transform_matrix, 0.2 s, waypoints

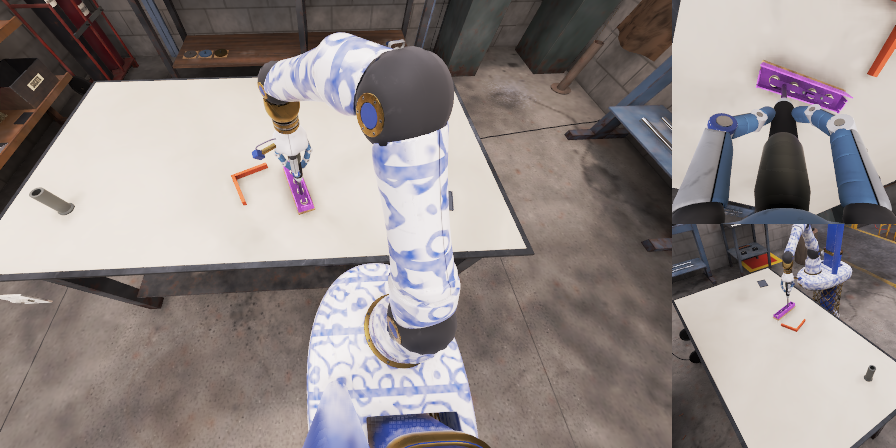R 490 238 162, 4 0 -100, 99 12 4, 23, tips 0 -20 146, 16 9 146, -17 9 146. Base. Camera 5 148 700, 48 -2 -88, -5 -100 0
matrix: -0.120 0.992 0.039 0.490 0.993 0.120 -0.003 0.238 -0.008 0.039 -0.999 0.162; gripper: 0.023; thumb: 0.000 -0.020 0.146; index: 0.016 0.009 0.146; middle: -0.017 0.009 0.146
base: 0.000 0.000 0.000

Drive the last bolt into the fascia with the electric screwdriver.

matrix: -0.119 0.992 0.038 0.491 0.993 0.119 -0.003 0.236 -0.008 0.038 -0.999 0.162; gripper: 0.008; thumb: -0.002 0.003 0.133; index: -0.006 -0.004 0.132; middle: 0.011 -0.009 0.126
